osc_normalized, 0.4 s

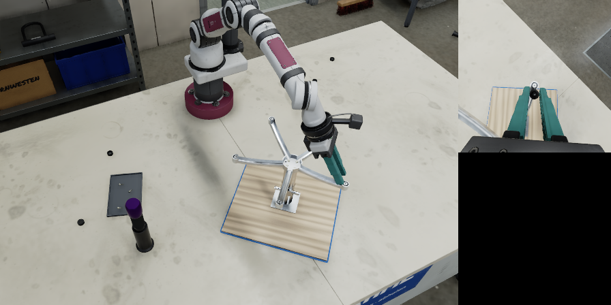R 596 84 224, 35 33 -88, 70 -72 0, 17. Camera 1041 -421 1014, -59 28 -75, 43 90 0

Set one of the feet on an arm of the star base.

[0.010, 0.006, -0.004, 0.000, 0.000, 0.000, 1.00]
